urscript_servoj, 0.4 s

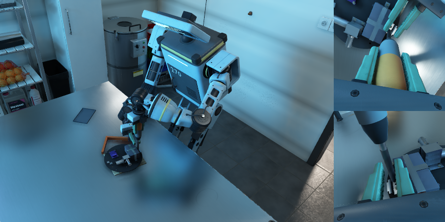R joints 44 -4 -27 76 72 -52 111, 526 119 81, 25 94 -25, 97 -25 0, 17. L joints 89 28 -62 93 70 -104 152, 528 141 186, 2 -3 -100, -100 -8 -2, 34. Torso joints 446. Base. Camera 1127 1029 1113, -53 -60 -60, -77 64 5
servoj([0.7688, -0.0672, -0.4783, 1.3219, 1.2605, -0.9066, 1.9376]) # right
rq_move(215) # right
servoj([1.5545, 0.4840, -1.0847, 1.6252, 1.2167, -1.8221, 2.6514]) # left
rq_move(177) # left
set_torso([0.446])
set_base([0.000, 0.000, 0.0000])

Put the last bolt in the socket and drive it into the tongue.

servoj([0.7582, 0.0255, -0.4297, 1.4071, 1.3552, -1.0146, 1.9248]) # right
rq_move(221) # right
servoj([1.6218, 0.4914, -1.0993, 1.6317, 1.2779, -1.8422, 2.6734]) # left
rq_move(255) # left
set_base([0.000, 0.000, -0.0001])
